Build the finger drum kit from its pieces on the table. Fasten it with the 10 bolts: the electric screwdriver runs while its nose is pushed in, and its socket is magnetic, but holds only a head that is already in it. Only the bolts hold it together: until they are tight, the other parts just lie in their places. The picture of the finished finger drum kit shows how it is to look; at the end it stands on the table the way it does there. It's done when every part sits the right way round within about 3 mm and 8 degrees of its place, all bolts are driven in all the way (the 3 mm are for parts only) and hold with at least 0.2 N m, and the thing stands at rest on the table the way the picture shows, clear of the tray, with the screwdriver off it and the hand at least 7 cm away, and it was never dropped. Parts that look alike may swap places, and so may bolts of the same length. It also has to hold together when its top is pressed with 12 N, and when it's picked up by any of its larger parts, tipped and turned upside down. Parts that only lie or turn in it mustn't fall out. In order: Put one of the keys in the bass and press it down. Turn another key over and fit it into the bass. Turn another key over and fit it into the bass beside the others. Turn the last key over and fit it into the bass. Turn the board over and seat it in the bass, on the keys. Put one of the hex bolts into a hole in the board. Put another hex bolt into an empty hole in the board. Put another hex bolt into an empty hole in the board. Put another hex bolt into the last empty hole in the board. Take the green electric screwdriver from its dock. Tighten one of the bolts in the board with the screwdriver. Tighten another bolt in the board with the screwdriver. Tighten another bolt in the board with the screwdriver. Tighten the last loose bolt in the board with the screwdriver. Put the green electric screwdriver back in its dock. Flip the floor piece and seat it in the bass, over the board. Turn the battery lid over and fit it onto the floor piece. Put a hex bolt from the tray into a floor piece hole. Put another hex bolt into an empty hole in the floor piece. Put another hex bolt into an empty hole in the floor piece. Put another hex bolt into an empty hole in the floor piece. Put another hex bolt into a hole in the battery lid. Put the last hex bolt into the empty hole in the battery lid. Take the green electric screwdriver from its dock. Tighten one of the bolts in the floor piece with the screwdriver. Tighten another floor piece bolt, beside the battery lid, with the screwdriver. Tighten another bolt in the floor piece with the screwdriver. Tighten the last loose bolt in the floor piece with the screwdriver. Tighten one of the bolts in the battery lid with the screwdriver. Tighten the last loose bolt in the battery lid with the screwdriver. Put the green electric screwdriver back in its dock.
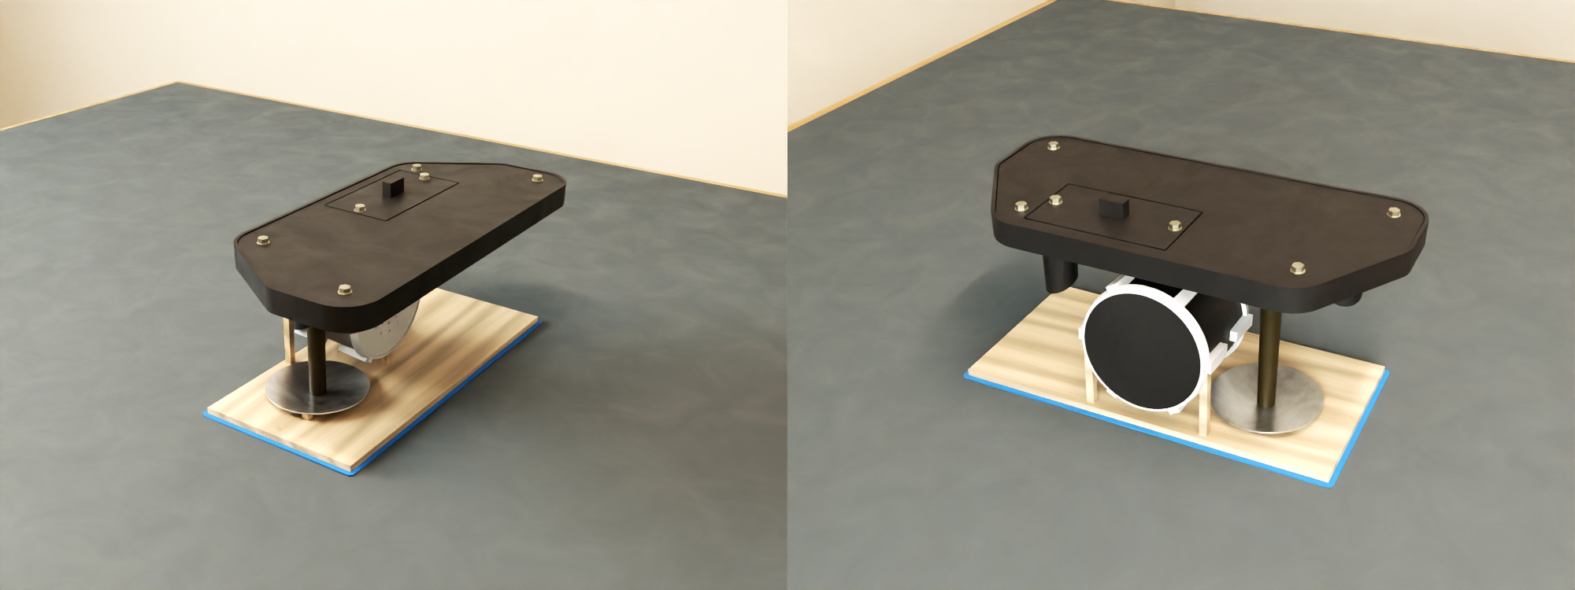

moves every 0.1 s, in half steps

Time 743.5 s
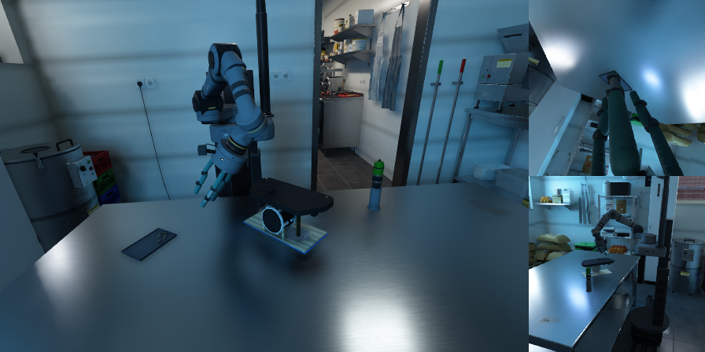C522 R444590438445583510573554458056e469487469

R417518502486572472500
R414520500484574472500
R412522499483572475500
R410526499483570477500
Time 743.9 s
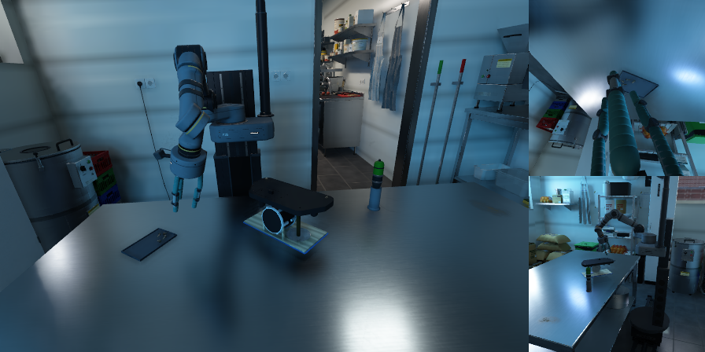C522 R425595438473593523547534418056e443487466

R410530499482566479500
R418540498482560483500
R432548497487550486500
R457556498491538487500
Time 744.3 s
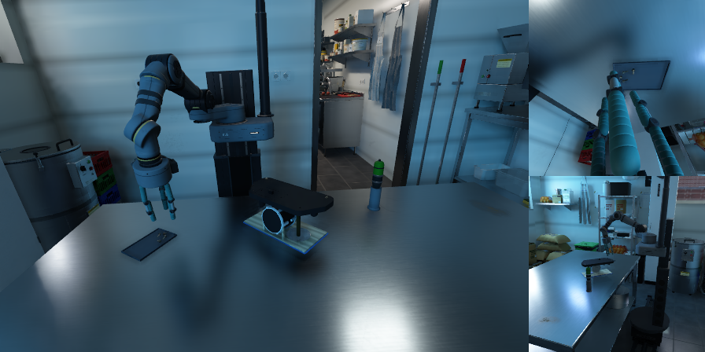C522 R408605438494598520510521403056e421493467

R479558498496524491500
R494550499497512494500
R500538500498506498500
R500520500
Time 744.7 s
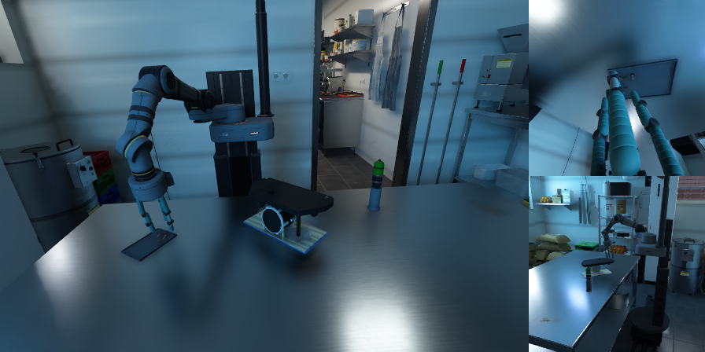C522 R407615438500598520502520402056e415500465

hold
hold
hold
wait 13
R500502500502498500462
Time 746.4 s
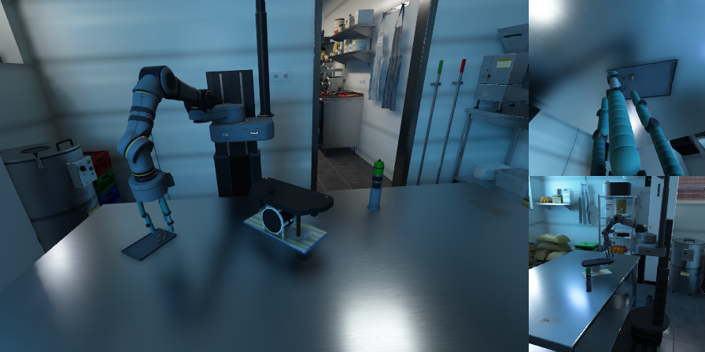C522 R407615438500598519502519402056e415501465

R498504500504492499500
R498508500504488501500
R498510500506488501500
R498510498506488501500
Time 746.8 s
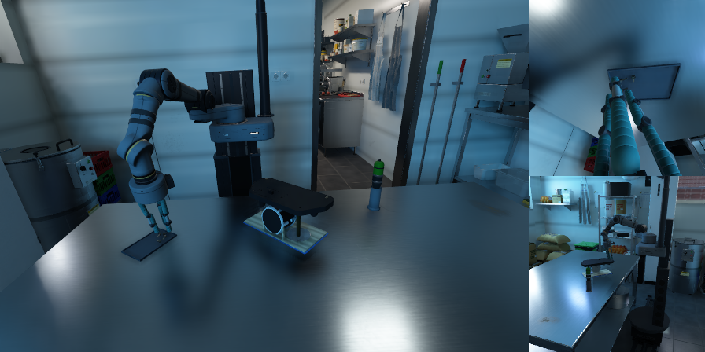C522 R406616438498597523509523403028e416503463

R496510499506488501500
R498510500506486501500
R498508500506486501500
R498508500507488503500
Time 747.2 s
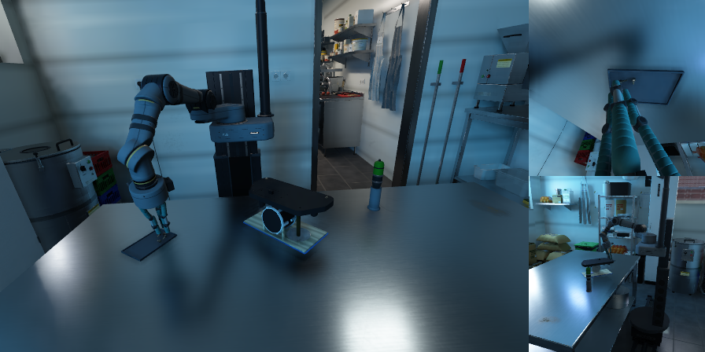C522 R406618438495596527519527406018e418507461

R498510500507488503500
R498510500504490501500
R498510498502494500500
R498508500
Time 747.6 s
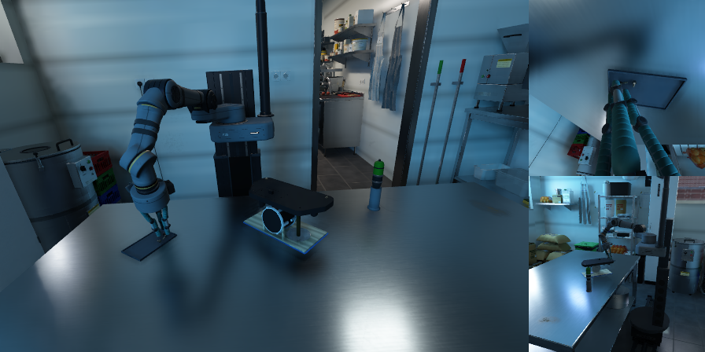C522 R405620438493595530525531408018e419511459

R500508500
R502508500
R500508500
R500508500
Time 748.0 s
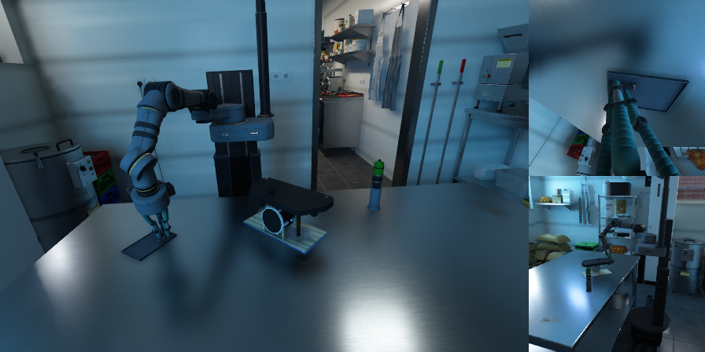C522 R405622438493595530525531408018e419512458

R500508500
R500500500
hold
hold
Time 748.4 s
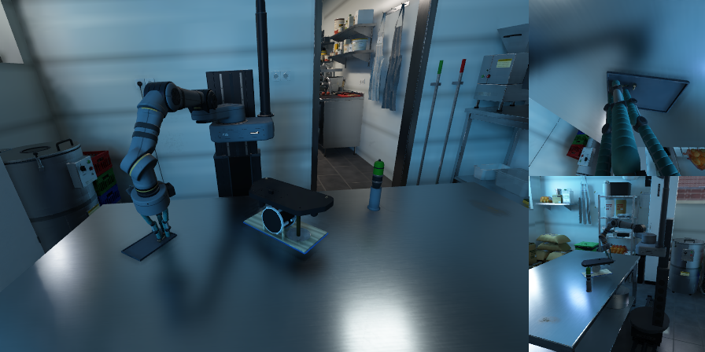C522 R405622438493595530525531408018e419512458

hold
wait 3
R500500500500500500490
hold
R500502500
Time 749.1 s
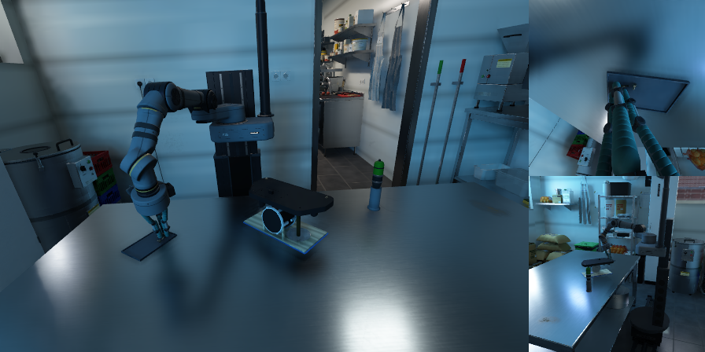C522 R405622438493595530525531408007e419512458

hold
R500502500500500500497
hold
hold
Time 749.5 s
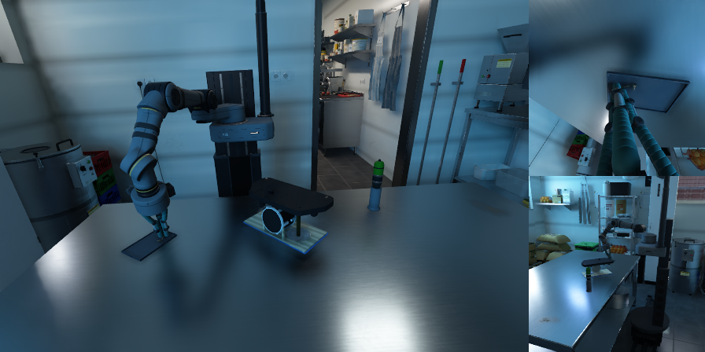C522 R405622438493595530525531408006e419512458

hold
hold
hold
hold
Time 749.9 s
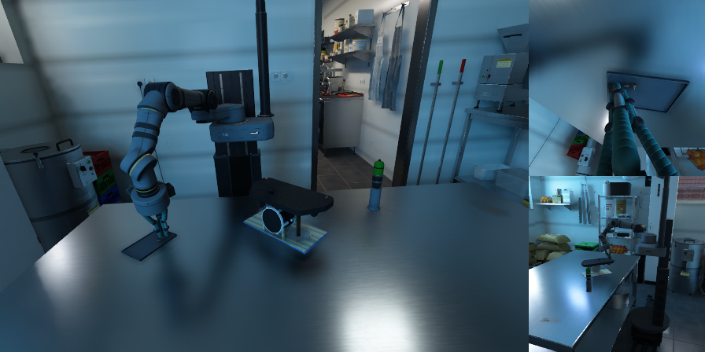C522 R405622438493595530525531408006e419512458

R502500498
hold
hold
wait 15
R502492502500498500500
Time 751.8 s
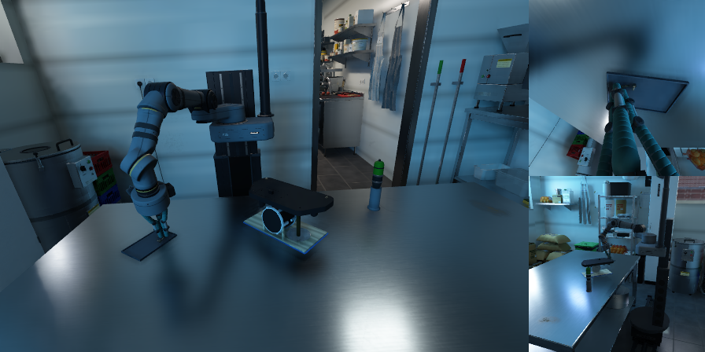C522 R405622438493595530525531408006e419512458

R511476504500496500500
R526462507498490498500
R548456515497478496500
R567454520495468495500
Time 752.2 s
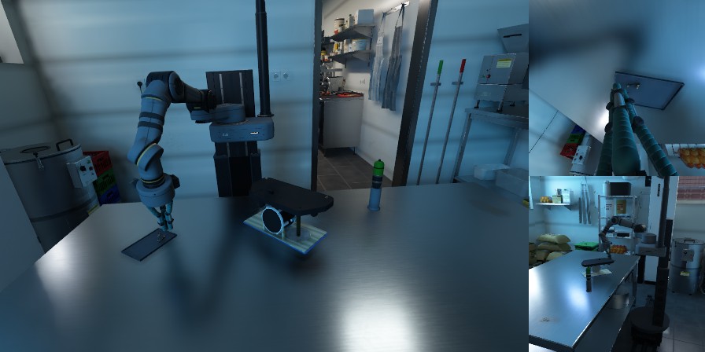C522 R411615439491596527534529411006e423503461

R580454523495460495500
R585454526495454495500
R587454526497450494500
R586456524497446494500
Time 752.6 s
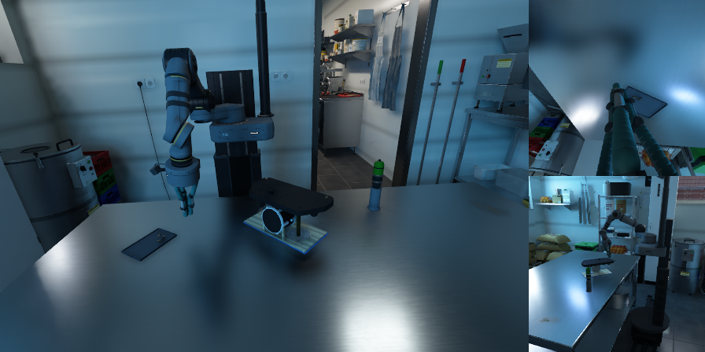C522 R429605445486597519563523426006e436487468

R588458524497444494500
R586460524497444496500
R588460524498442500500
R588462524498442502500e558468546
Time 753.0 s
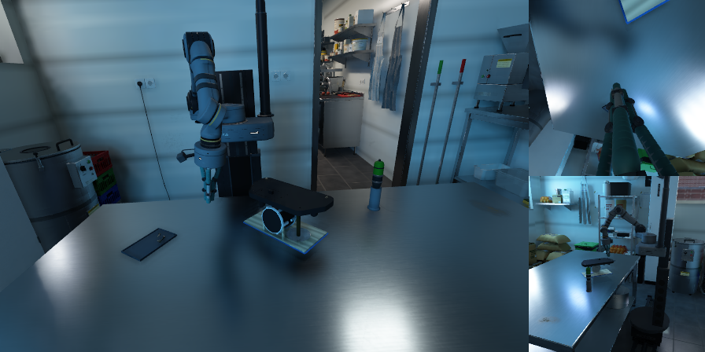C522 R449596450482598508589520460006e450477477

R586460524498442502500
R585460526498444502500
R589460526501446504500
R590462523501448506500
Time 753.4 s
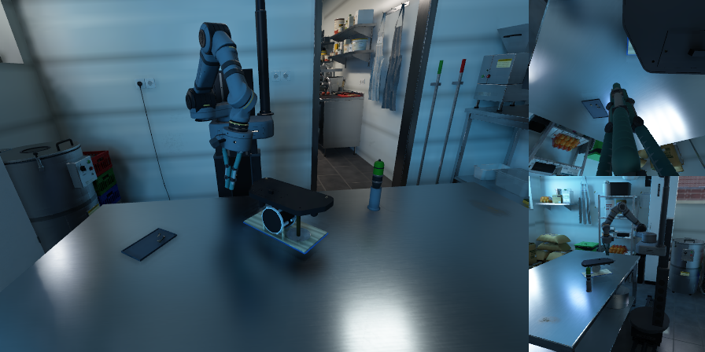C522 R468587455478597498597522501006e462470488

R590466523502448508500
R588472524502454508500
R588482522500460508500
R573500518500468508500
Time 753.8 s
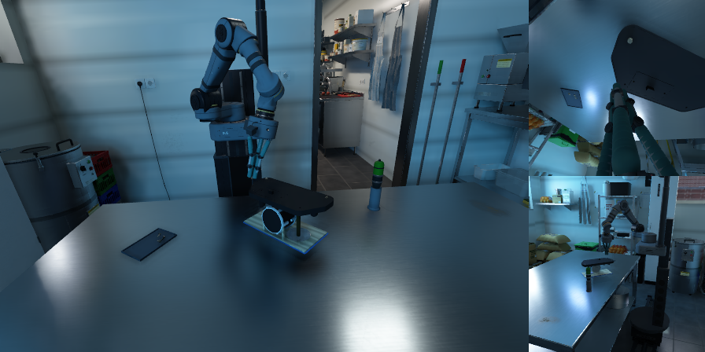C522 R487581460474596489589528535006e475467494

R543526512501478506500
R522538506500488502500
R507534503500496500500
R500522502
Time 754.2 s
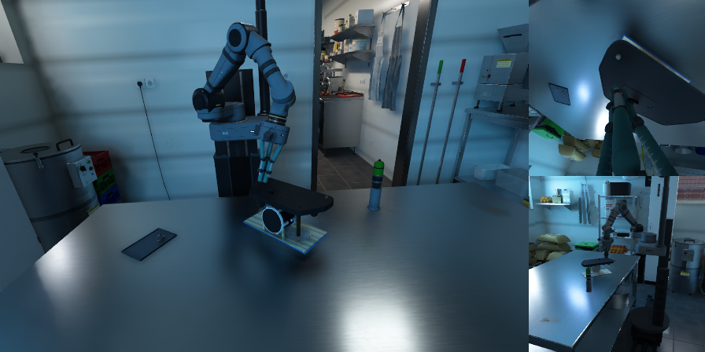C522 R494587462472595486584531545006e484471494

R500510500
hold
hold
R498500500
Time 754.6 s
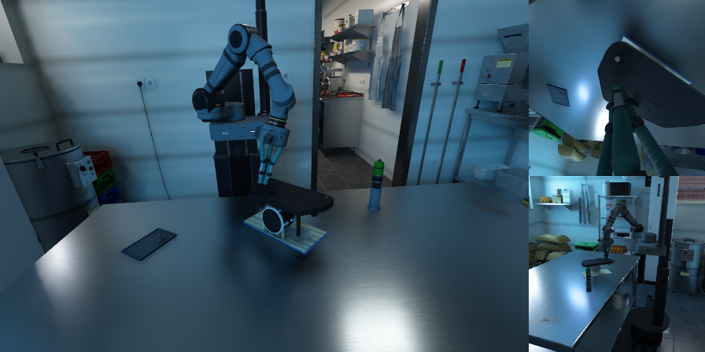C522 R494588462473595486584531545006e484472494

hold
R500502500
R500504500
R500508498
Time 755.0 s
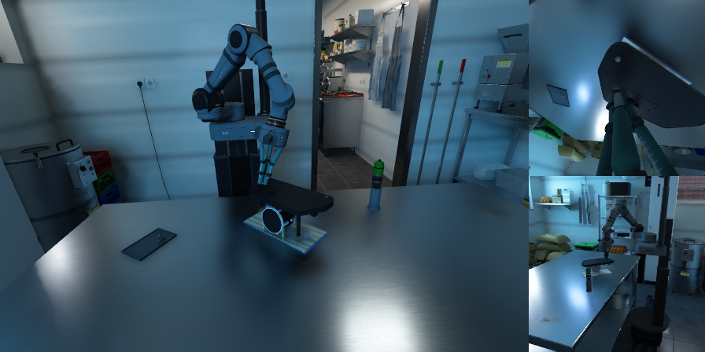C522 R494589462473595486584531545006e484472493

R500508498
R500508500
R500508500
R500508500
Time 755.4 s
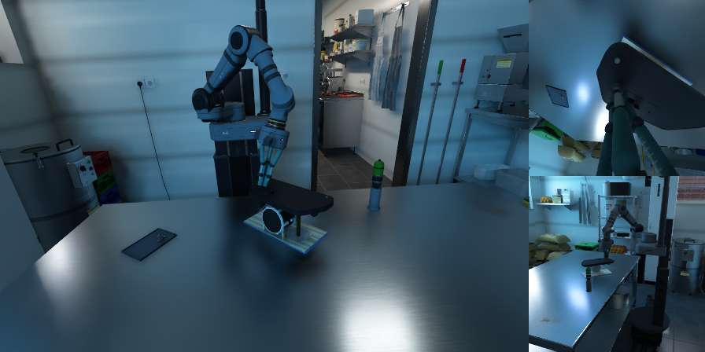C522 R494590462473595486584531544006e485473493

R500500500
hold
hold
hold
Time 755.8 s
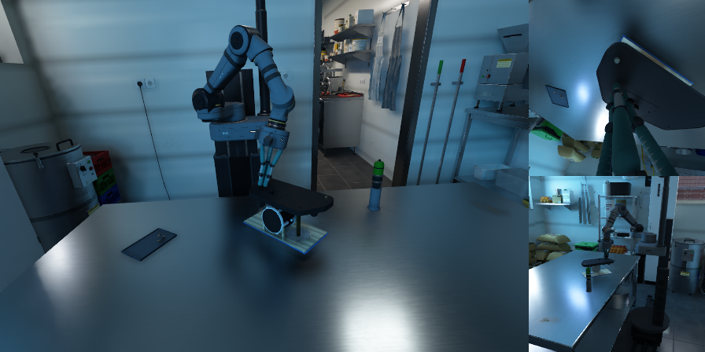C522 R494590462473595486584531545006e485473493

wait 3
R500500500500500500512
hold
R500498500500500500516
R500496500
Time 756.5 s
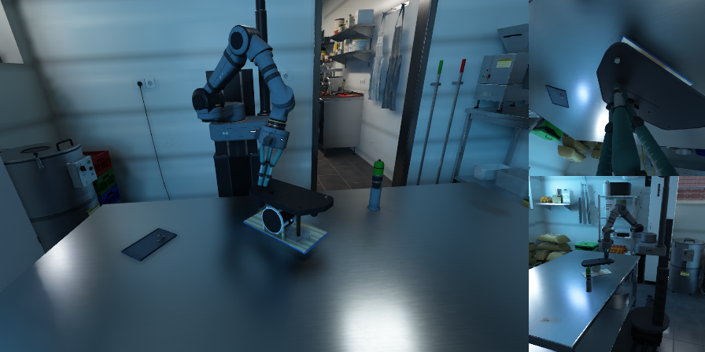C522 R494590462473595486584531545006e485473493

R500494500500500500536
R500490500501510494500
R500488502501528484500
R498488502501544475500
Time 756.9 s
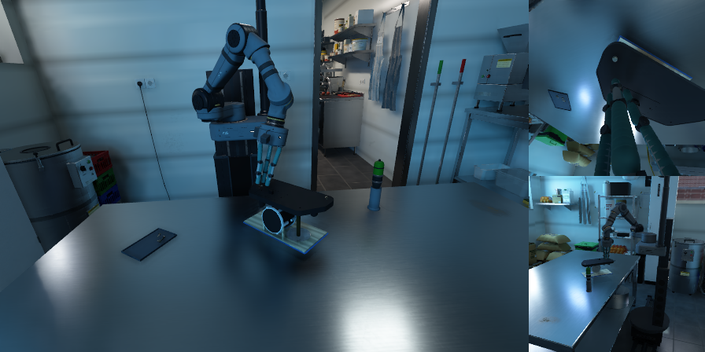C522 R494588462477597489590526536029e481471493

R498492502502556469500
R498494502506564468500
R496496503510564469500
R498498500508544478500
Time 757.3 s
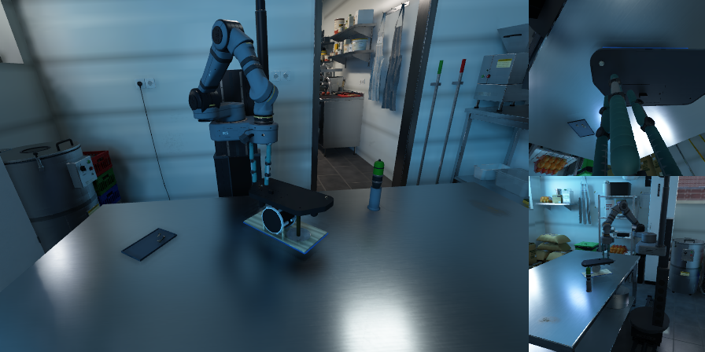C522 R493587463496600499600504492042e469468492

R500498498504518491500
hold
hold
hold
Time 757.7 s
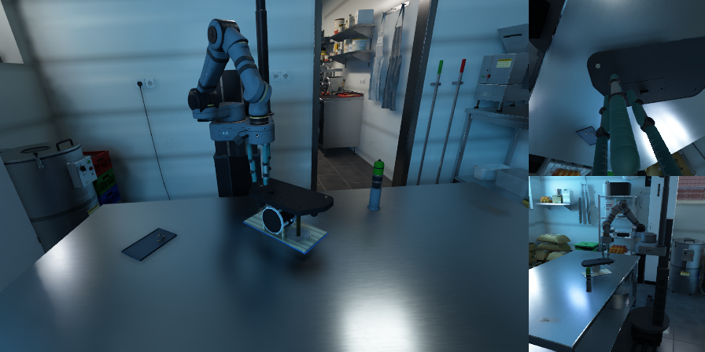C522 R493586463500600501599500485042e467468491

hold
hold
hold
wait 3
R498502500500496500475
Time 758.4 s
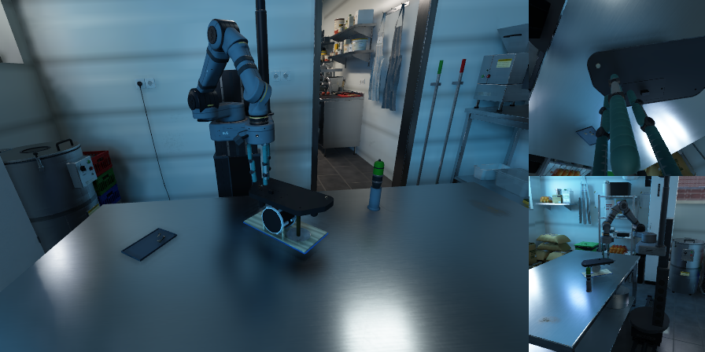C522 R493586463500600501599500485042e467468491

R496504499500484498500
R495504497500476498500
R493504495500474500500
R493506495500472500500
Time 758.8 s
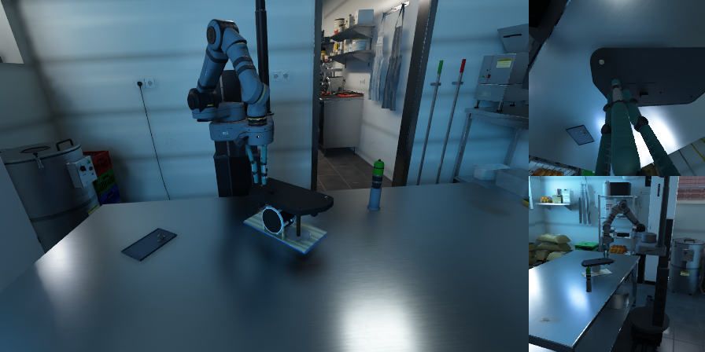C522 R492587462501600501600499500017e467468490

R495506495500472500500
R493504497500474500500
R493504497498474500500
R495506497498478500500
